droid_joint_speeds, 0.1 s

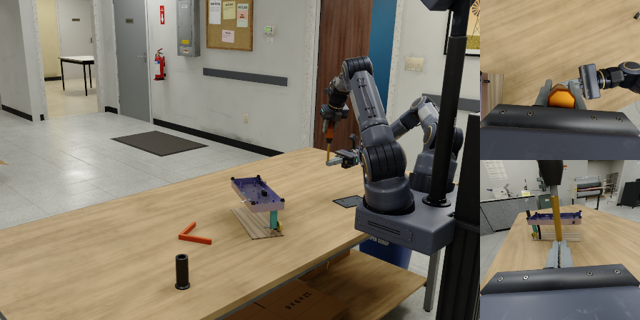R joints 48 66 29 81 40 63 43, 540 -189 192, 26 96 -11, 97 -26 0, 2. L joints -45 56 -5 64 -21 50 21, 551 -184 342, 37 -21 -91, -49 -87 0, 29. Torso joints 595. Base. Camera -645 1482 793, 70 -66 -28, -69 -73 1

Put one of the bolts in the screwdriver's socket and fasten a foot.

[0.00, 0.00, 0.00, 0.00, 0.00, 0.00, 0.00, 0.97, 0.00, 0.00, 0.00, 0.00, 0.00, 0.00, 0.00, 1.00, 0.000, 0.000, 0.000, 0.00]
